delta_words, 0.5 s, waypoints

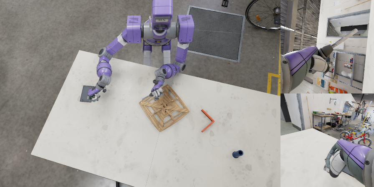R -414 1589 632, -2 90 -43, -100 -5 -6, 0, tips 18 40 105, 19 53 107, 7 45 62, -10 43 55. L 86 1437 573, 32 26 -91, 65 64 41, 0, tips 35 -64 102, 21 -39 67, 6 -38 66, -10 -35 60. Base. Camera 1689, -3 92 40, 100 3 0

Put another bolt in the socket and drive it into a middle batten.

R right 36 up 41 near 52 tipnear 6 ccw 21 tipright 2t500503498i501497498m500500501r500500500 L left 1 up 10 away 9 ccw 1 tipleft 2t499500500i501492491m500493493r500492494 B500499500
